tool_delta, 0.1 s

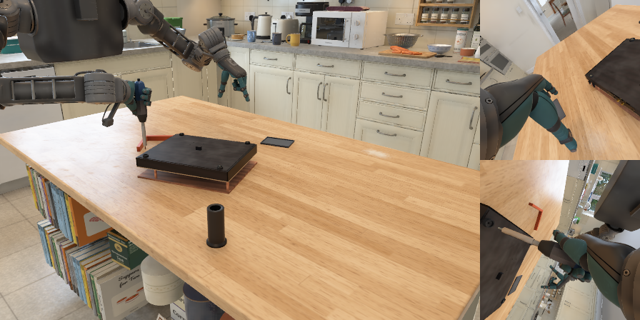R -245 289 1149, 82 33 46, -49 3 87, 0, tips 66 96 78, 21 32 75, 5 29 62, -11 30 64. L -24 332 1414, 0 100 0, -85 0 52, 72, tips 15 13 123, 15 -106 124, 6 -44 75, -10 -40 66. Base. Camera 521, 0 38 92, 100 1 0

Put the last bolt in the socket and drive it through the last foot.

R500500500500501500500t499499502i500501495m500504496r500503496 L500500500500500500499t500500501i500500500m500500500r500500500 B500500500
